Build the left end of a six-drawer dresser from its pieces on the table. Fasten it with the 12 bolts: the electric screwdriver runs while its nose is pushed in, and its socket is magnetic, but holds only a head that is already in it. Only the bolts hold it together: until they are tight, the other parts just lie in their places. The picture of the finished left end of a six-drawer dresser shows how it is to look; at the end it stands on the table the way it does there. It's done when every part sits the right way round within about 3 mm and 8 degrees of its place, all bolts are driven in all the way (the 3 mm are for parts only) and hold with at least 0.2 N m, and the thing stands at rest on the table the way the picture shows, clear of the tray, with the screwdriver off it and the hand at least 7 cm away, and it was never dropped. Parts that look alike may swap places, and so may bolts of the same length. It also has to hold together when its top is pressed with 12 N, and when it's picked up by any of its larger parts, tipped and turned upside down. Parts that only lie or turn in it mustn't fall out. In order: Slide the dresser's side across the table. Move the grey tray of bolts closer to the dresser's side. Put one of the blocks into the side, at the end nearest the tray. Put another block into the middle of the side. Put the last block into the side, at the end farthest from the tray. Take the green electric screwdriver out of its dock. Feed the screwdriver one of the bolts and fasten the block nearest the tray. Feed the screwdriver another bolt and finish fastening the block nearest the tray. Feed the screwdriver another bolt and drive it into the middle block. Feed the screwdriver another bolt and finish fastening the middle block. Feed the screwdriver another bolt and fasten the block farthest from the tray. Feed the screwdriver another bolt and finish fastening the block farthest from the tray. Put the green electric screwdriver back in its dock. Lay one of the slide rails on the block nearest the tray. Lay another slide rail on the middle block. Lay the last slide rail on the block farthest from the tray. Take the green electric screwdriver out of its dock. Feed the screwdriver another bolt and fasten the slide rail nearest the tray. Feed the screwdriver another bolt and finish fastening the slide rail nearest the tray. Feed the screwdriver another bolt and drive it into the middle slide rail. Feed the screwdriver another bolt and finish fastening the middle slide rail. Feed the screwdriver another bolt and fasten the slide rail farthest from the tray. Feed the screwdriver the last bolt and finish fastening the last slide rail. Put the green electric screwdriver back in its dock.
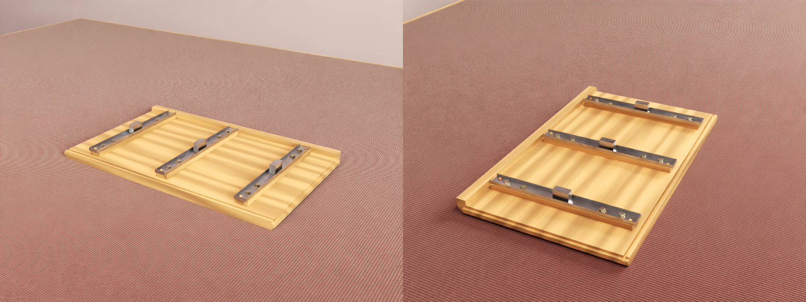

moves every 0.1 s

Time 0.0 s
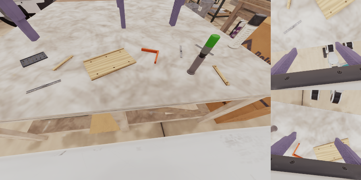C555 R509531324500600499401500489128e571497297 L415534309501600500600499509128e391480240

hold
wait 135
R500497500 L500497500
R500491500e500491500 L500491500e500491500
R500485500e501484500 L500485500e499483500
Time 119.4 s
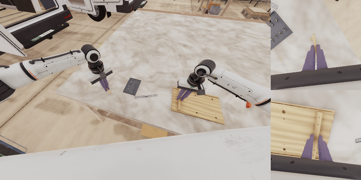C555 R575639323500600499404500529015e623569265 L453629337499600500426499433006e399552283

R500502500
hold
hold
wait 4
R500501500
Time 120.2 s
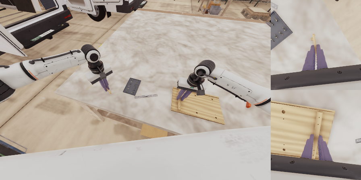C555 R575639323499600499404500529015e623569265 L453629337499600500426499433006e399552283

R500502500
R500503500
hold
R500502500
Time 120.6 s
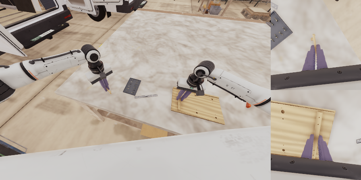C555 R575640323499600499404500529015e623569265 L453629337499600500426499433006e399552283

hold
R500502499
hold
R500502500
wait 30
R500502500500500500515
hold
hold
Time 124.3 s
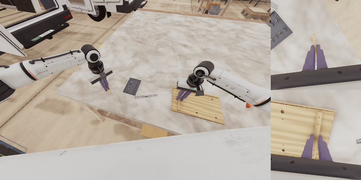C555 R575641324500600499404500529021e623570265 L453629337499600500426499433006e399552283

hold
hold
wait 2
R500498500
R500494500500500500540
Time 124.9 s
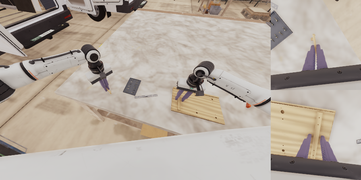C555 R575640323499600499404500529030e623570265 L453629337499600500426499433006e399552283

R500486500500500500540
R500478500500500500540
R500471500500500500540
R500468500500500500536
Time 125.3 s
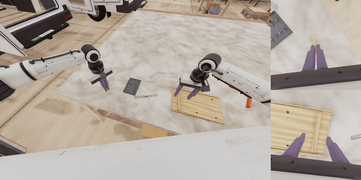C555 R575630323500600499404500529070e624566265 L453629337499600500426499433006e399552283

R500474500
R500483500
R500492500
hold
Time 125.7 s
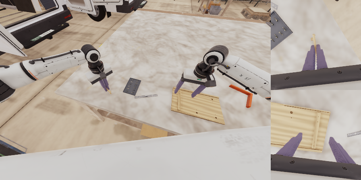C555 R575623323500600499404500529089e624564266 L453629337499600500426499433006e399552283

hold
hold
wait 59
L500499504502501500500
L500498509504501500500
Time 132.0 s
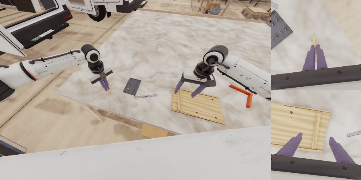C555 R575623323500600499404500529089e624564266 L453628338499600502425500433006e399552283

L499497516507503500500
L499496524511505501500
L500495531514506501500
L501493536517508501500e498496500
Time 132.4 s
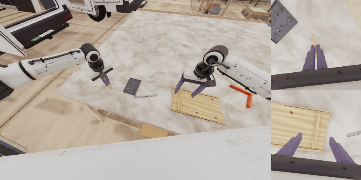C555 R575623323500600499404500529089e624564266 L453626350499598519420511441006e399551283

L501490538518509501500
L502488538519510501500
L503485537519510502500
L504482534519511503500
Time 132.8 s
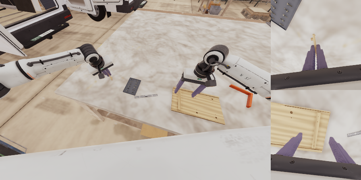C555 R575623323500600499404500529089e624564267 L454620366502589546412523459006e398550283

L506479533519512503500
L508478532519512503500
L510475530519513503500
L511473527519514504500
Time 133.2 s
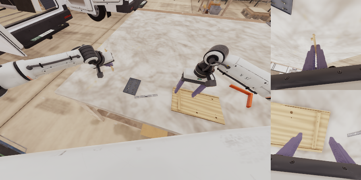C555 R575623323500600499404500529089e624564266 L458609379509572568405527485006e396550282

L513471524519514505500
L516471521519515506500
L518470517519516507500
L520470512519516507500
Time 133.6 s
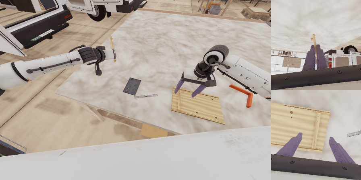C555 R575623323500600499404500529089e624564266 L466596388521552583402517514006e395550282

L521470508518516507500
L522471505518517508500
L524473501518518509500
L526476496517518509500
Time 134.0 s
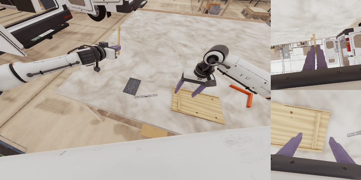C555 R575623323500600499404500529089e624564266 L476584388539532586409496542006e394550281

L526478492517517510500
L526480489517517510500
L526484486516518511500
L525487483516518512500
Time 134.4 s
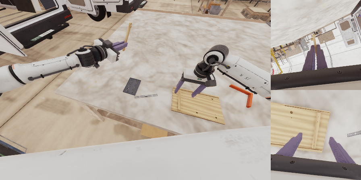C555 R575623323499600499404500529089e624564266 L488576383557519580427469560006e393551280

L524491479516518512500
L524495477515518512500
L523499475514518513500
L521503472514519514500
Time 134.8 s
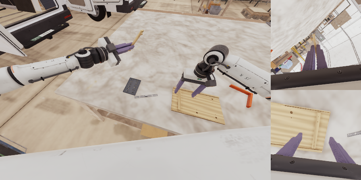C555 R575623323499600499404500529089e624564266 L498574372574515565454441567006e392551279

L518507471514519514500
L516510470513518514500
L512513470512518515500
L509515471512518515500
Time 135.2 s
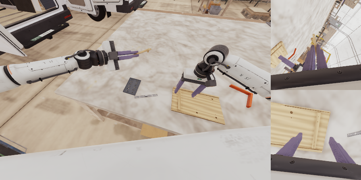C555 R575623323499600499404500529089e624564267 L504580358586522546488421560006e391549279

L505520471512518516500
L501525471512518517500
L498527472511517517500
L496529472510517517500e501486502
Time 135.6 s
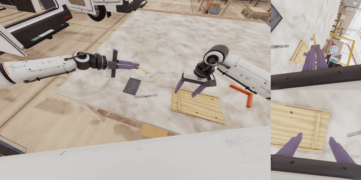C555 R575623323500600499404500529089e624564266 L504592345588538528524413544006e391546279

Re499500500 L492529474510517517500
R499500500 L488529477509516517500
R493498500500499502500 L485529479508515517500
R487495501501498504470 L483527482508514517500
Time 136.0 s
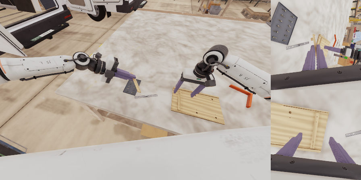C555 R573623323497600499404498528089e624565267 L497605335581557514554418521006e391541279

R477492501502496508500 L484525484507513515500e504485504
R467489500502494511500 L485521488505510513500
R458486500502493514500 L488515492503507509500
R450482501503492516500 L493510495502505505500
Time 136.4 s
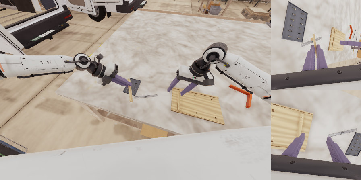C555 R557618324479598502404479518062e622566268 L491613331572569507569428507006e392537280

R448480500503492517500 L496505498501502503500
R449481499502492517500
R448481499502492517500
R446481498501492518500e483517511
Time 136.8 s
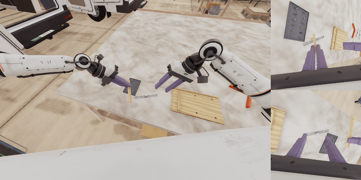C555 R533609323455589501411455505059e617571272 L491614331571570507570429506006e392536280

R446480497500492518500
R447480496500492517500
R453481497501492515500 L500499500
R462485498500494513500
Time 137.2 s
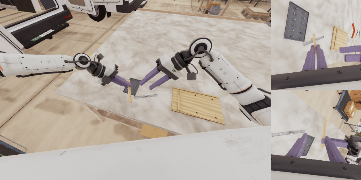C555 R511600322435576494424435495059e608577278 L491613331571570507570429506006e392536280

R473490499500496510500
R483494499500497506500
R492498499500499503500
R497500500
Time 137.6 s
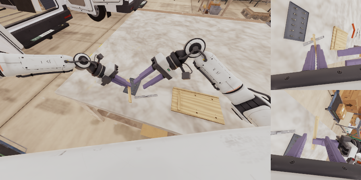C555 R504597322429570492430429492059e604580280 L491613331571570507570429506006e392536280

hold
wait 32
R499501500500500500470
R496504501
R492509502500500501500
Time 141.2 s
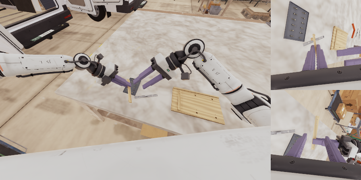C555 R504598322429570492430429492059e603580280 L491613331571570507570429506006e392536280

R487515503
R483518503499500501500
R482519503499500502500
R483518503
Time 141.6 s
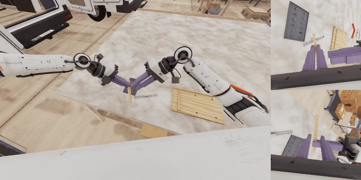C555 R497606323428569491432427493029e599584280 L491613331571570507570429506006e392536280

R486515502
R490511501
R492508500
R494506499
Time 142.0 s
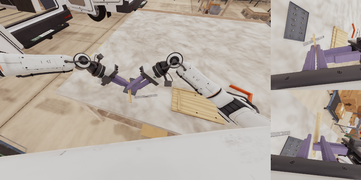C555 R492611324428568491432427493029e595586281 L491613331571570507570429506006e392536280

R496504499
R498502500
R499501500
hold
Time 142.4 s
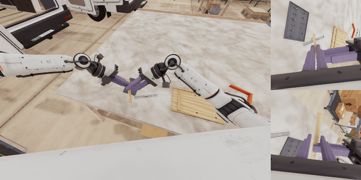C555 R491613323428568491432427493029e594587281 L491613331571570507570429506006e392536280

R500500500500499501470
hold
R500499500500500500500
hold
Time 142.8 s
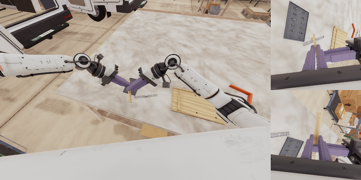C555 R490612323427568491432427492015e594587281 L491613331571570507570429506006e392536280

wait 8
L500500500500500500528
hold
hold
hold
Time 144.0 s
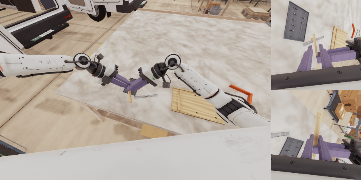C555 R491612323427568491432427493015e594587281 L491613331571570507570429506032e392536280

hold
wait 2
L498497500
L495494499
L491490499
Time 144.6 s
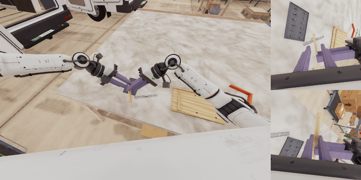C555 R491612323427568491432427493015e594587281 L490612330571570507570429506034e391535279

L487487499
L485484498
L485484498
L488487499
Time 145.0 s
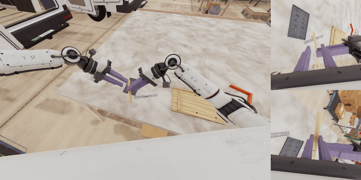C555 R491612323427568491432427492015e594587281 L483605330571570507570429506034e386532275

L492492499
L496496500
hold
hold
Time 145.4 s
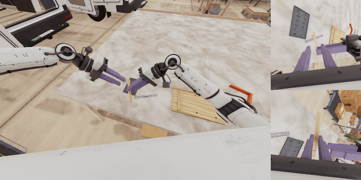C555 R491612323427568491432427493015e594587281 L481603330571570507570429506034e385532274

hold
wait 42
R503499501
R507498502500501499500
R515498502500502497500
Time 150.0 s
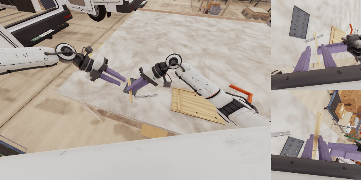C555 R492612324428568491432427493015e595587280 L481603330571570507570429506034e385532274

R525500502500502495500
R534502502500503493500e519492493
R542503502500505491500 Le501496500
R547505502501505489500
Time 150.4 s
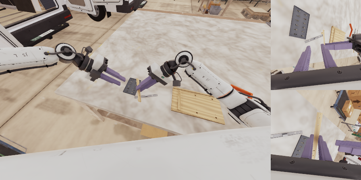C555 R507612325435576496424435497015e604582277 L481603330571570507570429506034e385530274

R550508502500505487500
R550509501500506487500
R549509500499506487500
R550509499499506487500
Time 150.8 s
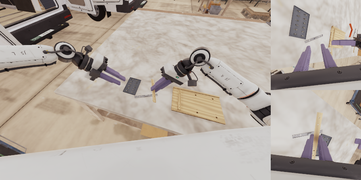C555 R529615325450587501413450504015e615575272 L481602330571570507570429506034e385530274

R551509498499506487500
R551509497499506487500
R550509497498506487500
R550509496498506488500
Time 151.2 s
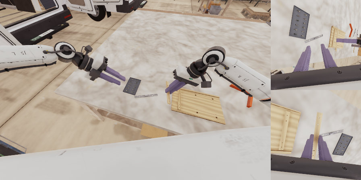C555 R552619324468595503406468513015e623567266 L481602330571570507570429506034e385530274

R551509494498506487500
R551509493497506487500
R549510493497506487500
R544508494498506489500
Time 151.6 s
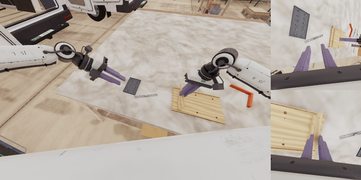C555 R575623321487599502404487523015e629560260 L481602330571570507570429506034e385530274

R535506495498505491500
R525504497498503493500
R516501498499502495500
R508500499
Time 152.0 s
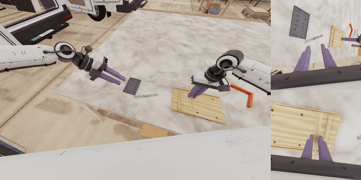C555 R587625319498600500404498529015e631557257 L481602330571570507570429506034e385530274

hold
hold
hold
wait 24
R502501500
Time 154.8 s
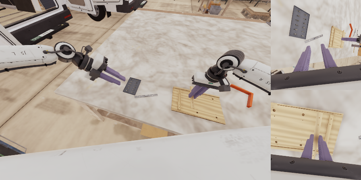C555 R587625319499600500404499529015e631557257 L481602330571570507570429506034e385530274

R506503499
R513506497
R520510495
R524513494
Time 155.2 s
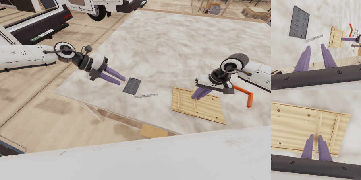C555 R594629318498600500404499529015e633553254 L481602330571570507570429506034e385530274

R524516493
R519516495
R510515497
R504512498
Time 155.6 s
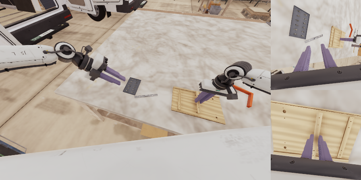C555 R601635316498600500404498529015e635550250 L481602330571570507570429506034e385530274

R501507499
R501503499
hold
R500500500
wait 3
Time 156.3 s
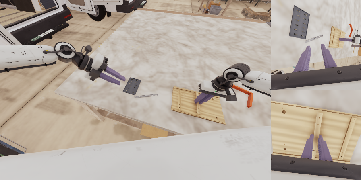C555 R601637316499600500404499529015e635550249 L481602330571570507570429506034e385530274

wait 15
R500501500
R500502500
R499503500
R500503500
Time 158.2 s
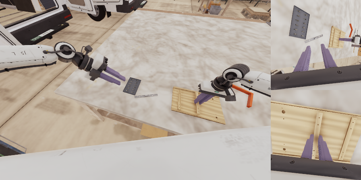C555 R601637316499600500404499529015e635550250 L481602330571570507570429506034e385530274

hold
R501502500
hold
L500500500
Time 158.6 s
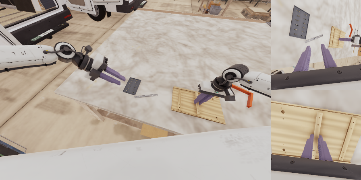C555 R601638316498600500404498529015e635551250 L481602330571570507570429506034e385530274

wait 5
R500502499
hold
R501502498
R501502497
hold
hold
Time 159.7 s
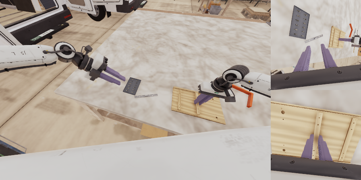C555 R601638315498600500404498529015e635550249 L481602330571570507570429506034e385530274

hold
R500501499499500500500
hold
hold
R500501499
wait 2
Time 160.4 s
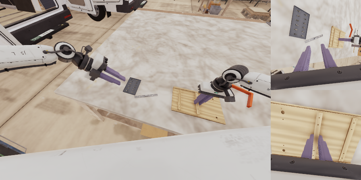C555 R601639315498600500404498529015e635550249 L481602330571570507570429506034e385530274

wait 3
R500501499
R500502499
R500503500
hold
R500502500
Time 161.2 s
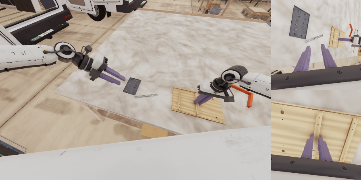C555 R601639315498600499404499529015e635551250 L481602330571570507570429506034e385530274

R500502499
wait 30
R500501499500500500515
hold
hold
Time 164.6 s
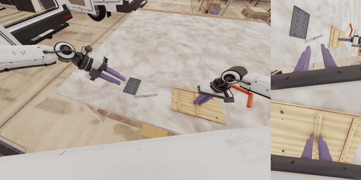C555 R601640315498600500404498529015e635551249 L481602330571570507570429506034e385530274

hold
hold
hold
R501500500
R501498500
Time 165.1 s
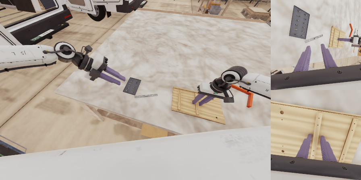C555 R601640315498600500404499529030e635551249 L481602330571570507570429506034e385530274

R500492501500500500540
R499482502500500500540
R499474502500500500539
R500469501
